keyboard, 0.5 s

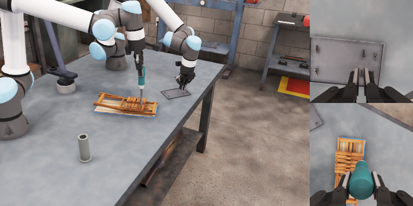R -47 525 1189, 14 99 0, -2 1 -100, 34. L 180 723 1431, -11 98 18, 86 0 50, 8. Camera 772, 2 51 86, 100 -3 0

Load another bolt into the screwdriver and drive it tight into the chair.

R> x34 L> f4
